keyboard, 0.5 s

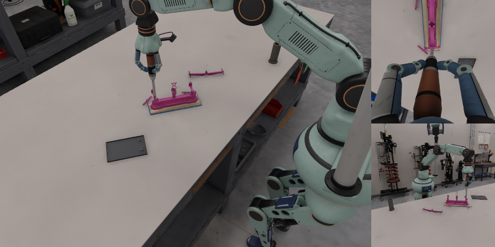R -135 625 882, -1 100 1, -26 0 -97, 23, tips 0 -25 145, 15 7 144, -15 7 144. Base. Camera 836, 0 73 69, 100 1 0

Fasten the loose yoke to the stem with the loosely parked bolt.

> d1 r4 x15
